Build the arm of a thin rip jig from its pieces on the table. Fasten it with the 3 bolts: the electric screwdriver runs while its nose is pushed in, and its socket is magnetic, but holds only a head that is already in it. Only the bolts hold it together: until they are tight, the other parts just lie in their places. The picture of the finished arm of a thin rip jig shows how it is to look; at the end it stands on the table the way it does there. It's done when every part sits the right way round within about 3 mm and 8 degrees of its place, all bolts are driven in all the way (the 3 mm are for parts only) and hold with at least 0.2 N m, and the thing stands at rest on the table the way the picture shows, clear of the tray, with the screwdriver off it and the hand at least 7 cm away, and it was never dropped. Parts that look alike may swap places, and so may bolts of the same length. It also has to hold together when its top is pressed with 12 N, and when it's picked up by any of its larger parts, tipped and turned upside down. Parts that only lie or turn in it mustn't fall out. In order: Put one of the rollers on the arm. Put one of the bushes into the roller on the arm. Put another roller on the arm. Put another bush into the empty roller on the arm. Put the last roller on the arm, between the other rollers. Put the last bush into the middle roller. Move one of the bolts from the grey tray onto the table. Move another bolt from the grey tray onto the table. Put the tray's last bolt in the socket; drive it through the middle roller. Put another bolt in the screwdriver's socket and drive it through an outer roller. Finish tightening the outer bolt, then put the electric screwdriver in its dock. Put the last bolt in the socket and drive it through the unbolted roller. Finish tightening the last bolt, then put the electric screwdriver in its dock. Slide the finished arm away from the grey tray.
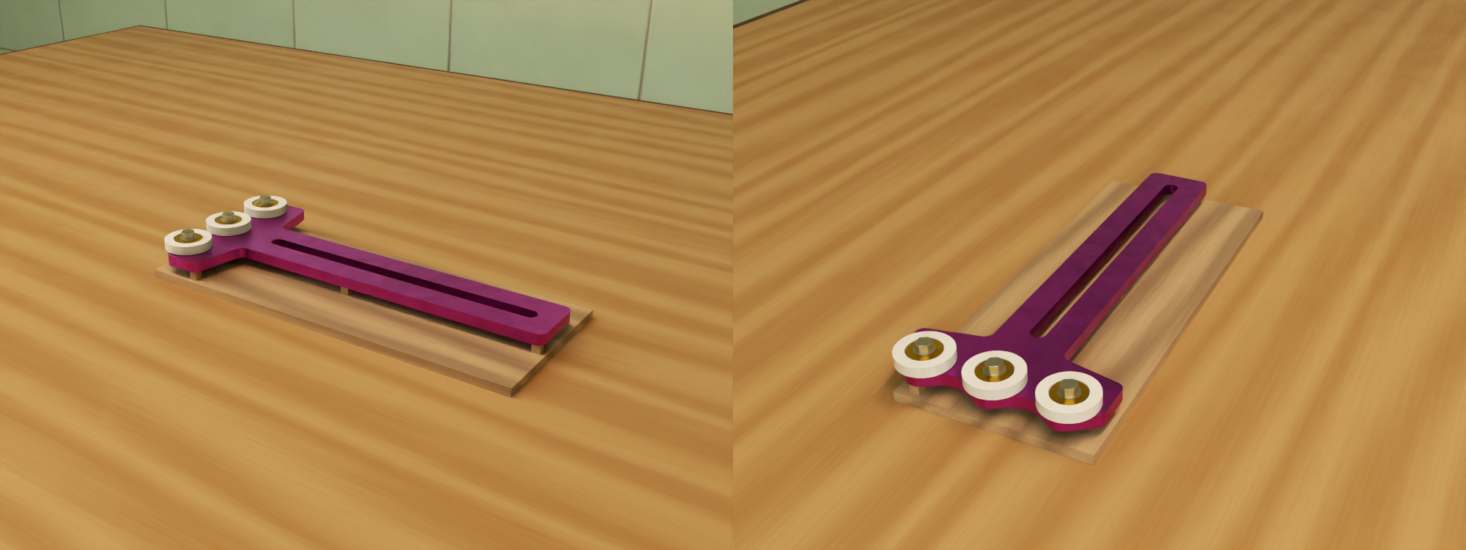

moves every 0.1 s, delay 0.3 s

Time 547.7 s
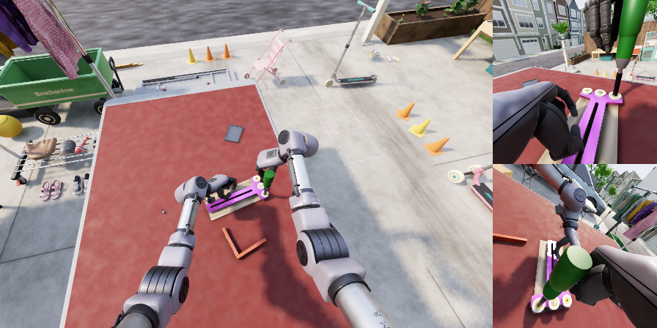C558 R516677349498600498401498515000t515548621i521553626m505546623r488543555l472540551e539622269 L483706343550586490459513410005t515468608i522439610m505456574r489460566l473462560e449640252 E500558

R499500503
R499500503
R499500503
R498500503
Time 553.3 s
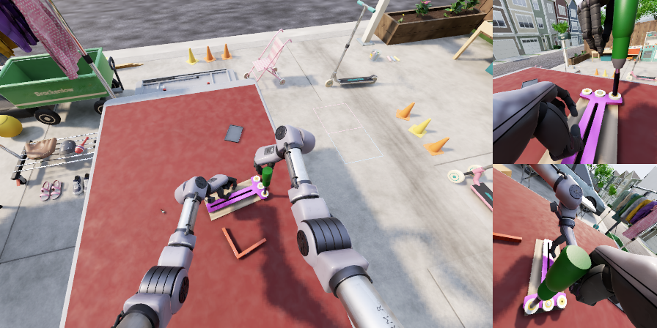C558 R515677352498600499401498515000t515548621i521553626m505546623r488543555l472540551e539616274 L483706343550586490459513410005t515468608i522439610m505456574r489460566l473462560e449640252 E500558

hold
hold
hold
hold
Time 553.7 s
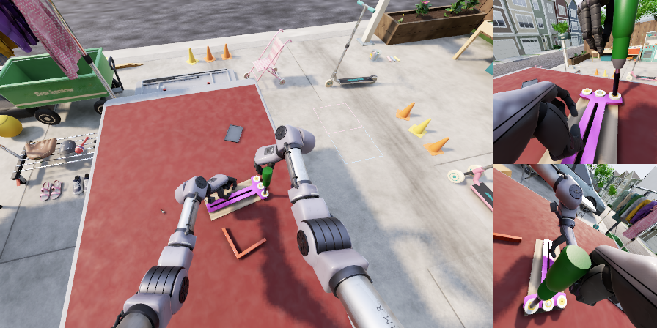C558 R515677352498600499401498515000t515548621i521553626m505546623r488543555l472540551e539616274 L483706343550586490459513410005t515468608i522439610m505456574r489460566l473462560e449640252 E500558

hold
hold
hold
hold
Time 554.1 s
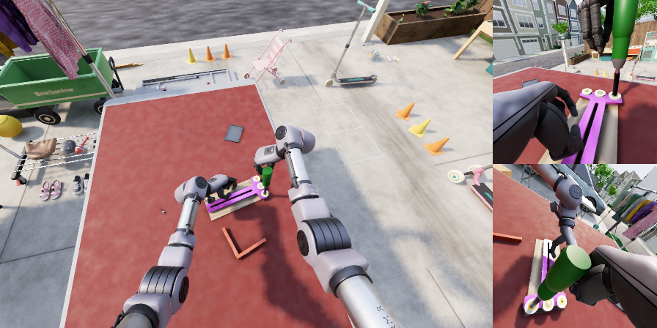C558 R515677352498600499401498515000t515548621i521553626m505546623r488543555l472540551e539616274 L483706343550586490459513410005t515468608i522439610m505456574r489460566l473462560e449640252 E500558

hold
hold
hold
hold
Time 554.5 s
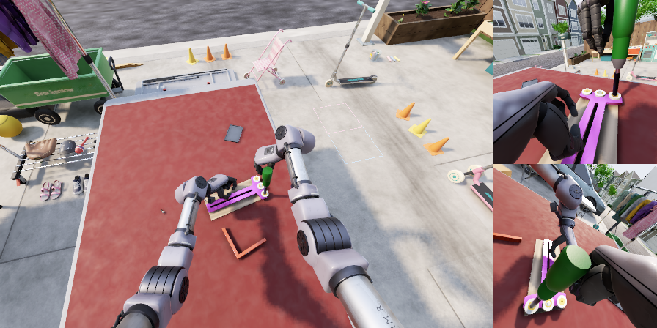C558 R515677352498600499401498515000t515548621i521553626m505546623r488543555l472540551e539616274 L483706343550586490459513410005t515468608i522439610m505456574r489460566l473462560e449640252 E500558

hold
hold
hold
hold
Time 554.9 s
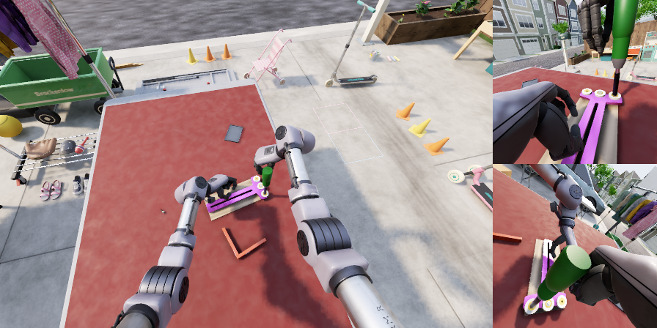C558 R515677352498600499401498515000t515548621i521553626m505546623r488543555l472540551e539616274 L483706343550586490459513410005t515468608i522439610m505456574r489460566l473462560e449640252 E500558

hold
hold
hold
hold
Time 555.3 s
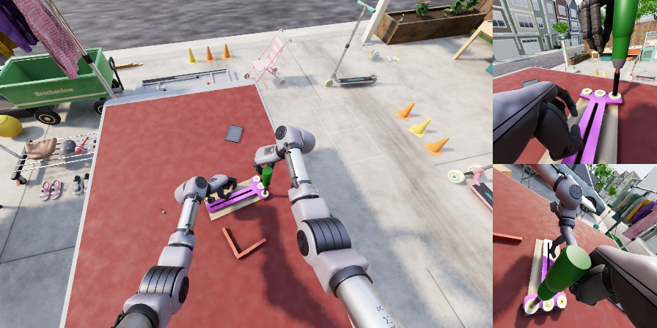C558 R515677352498600499401498515000t515548621i521553626m505546623r488543555l472540551e539616274 L483706343550586490459513410005t515468608i522439610m505456574r489460566l473462560e449640252 E500558

hold
hold
hold
hold
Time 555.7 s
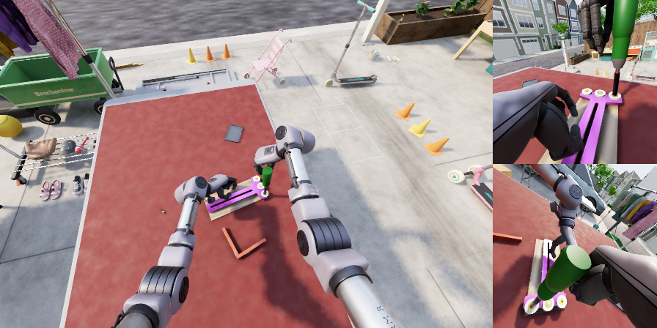C558 R515677352498600499401498515000t515548621i521553626m505546623r488543555l472540551e539616274 L483706343550586490459513410005t515468608i522439610m505456574r489460566l473462560e449640252 E500558

hold
hold
hold
hold
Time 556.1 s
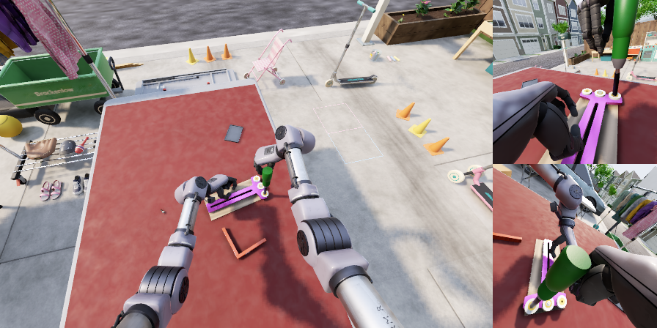C558 R515677352498600499401498515000t515548621i521553626m505546623r488543555l472540551e539616274 L483706343550586490459513410005t515468608i522439610m505456574r489460566l473462560e449640252 E500558

hold
hold
hold
hold
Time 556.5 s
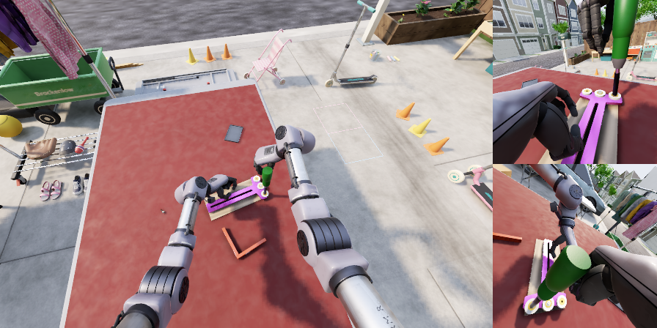C558 R515677352498600499401498515000t515548621i521553626m505546623r488543555l472540551e539616274 L483706343550586490459513410005t515468608i522439610m505456574r489460566l473462560e449640252 E500558

hold
hold
hold
hold
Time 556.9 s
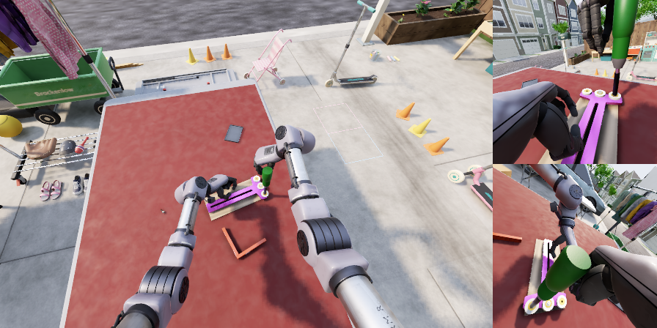C558 R515677352498600499401498515000t515548621i521553626m505546623r488543555l472540551e539616274 L483706343550586490459513410005t515468608i522439610m505456574r489460566l473462560e449640252 E500558

hold
hold
hold
hold
